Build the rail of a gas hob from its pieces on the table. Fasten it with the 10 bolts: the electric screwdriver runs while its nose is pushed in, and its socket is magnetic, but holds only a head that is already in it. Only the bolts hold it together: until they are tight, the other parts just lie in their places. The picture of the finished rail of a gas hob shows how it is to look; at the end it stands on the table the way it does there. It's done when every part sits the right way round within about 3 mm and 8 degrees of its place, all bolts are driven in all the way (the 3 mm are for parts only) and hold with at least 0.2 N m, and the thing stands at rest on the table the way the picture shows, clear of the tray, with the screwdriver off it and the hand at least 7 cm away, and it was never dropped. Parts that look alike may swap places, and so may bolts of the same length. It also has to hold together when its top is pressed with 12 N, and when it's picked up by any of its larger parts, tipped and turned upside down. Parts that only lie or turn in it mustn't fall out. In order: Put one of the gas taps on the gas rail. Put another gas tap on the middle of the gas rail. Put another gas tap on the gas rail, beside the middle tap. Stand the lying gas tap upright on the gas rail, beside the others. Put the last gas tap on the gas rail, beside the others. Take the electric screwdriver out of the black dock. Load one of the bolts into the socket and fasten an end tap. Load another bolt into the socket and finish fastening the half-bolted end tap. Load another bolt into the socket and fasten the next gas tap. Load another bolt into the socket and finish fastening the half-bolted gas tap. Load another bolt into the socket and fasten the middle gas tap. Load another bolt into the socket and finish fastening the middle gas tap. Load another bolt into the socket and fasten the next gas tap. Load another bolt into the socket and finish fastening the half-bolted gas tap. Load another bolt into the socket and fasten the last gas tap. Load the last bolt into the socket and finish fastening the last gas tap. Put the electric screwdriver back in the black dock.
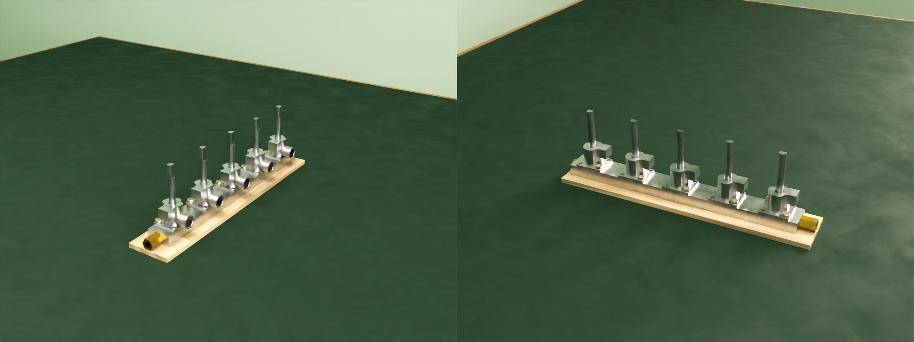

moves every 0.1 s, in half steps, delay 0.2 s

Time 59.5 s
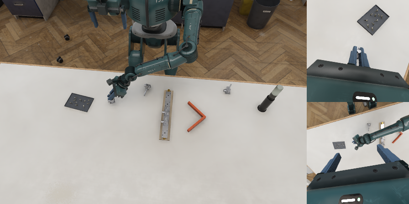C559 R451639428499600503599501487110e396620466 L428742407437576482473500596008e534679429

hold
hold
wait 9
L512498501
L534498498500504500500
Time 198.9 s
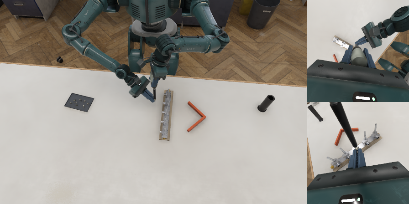C559 R491728391571554455445503416003e394669451 L491688392477597495478500598032e564664429

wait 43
L500502500
L500508500
R500498500 L502510500
L502508500
L500508500
L498506500
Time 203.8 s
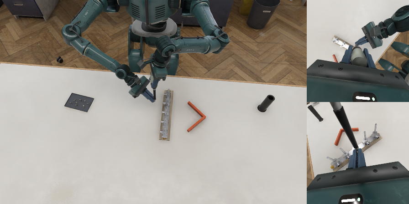C559 R491728391571554455445503416003e394669451 L491690392477597495478500597032e565665429

L500504500500488500500
L500502500500472500500
L502500498500464500500
L502500498500464500500
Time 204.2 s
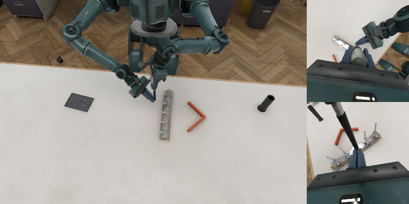C559 R491728391571555456445503416003e394669450 L491691392477597494474500597032e565666429

R500498500498500498500 L502502498500464500500
L502502498500464500500
R500498500500500498500 L500502498500464500500e500494500
L502500498500464500500
